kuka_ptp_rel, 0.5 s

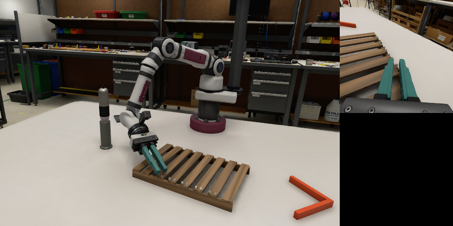R joints 32 68 86 68 79 4, 526 -62 53, 63 69 -35, 74 -67 1, 12. Camera 1126 136 428, -91 -27 -31, -29 96 3

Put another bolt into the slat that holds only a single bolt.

PTP_REL {A1 7.44, A2 -14.90, A3 20.52, A4 5.34, A5 -13.23, A6 -8.23}
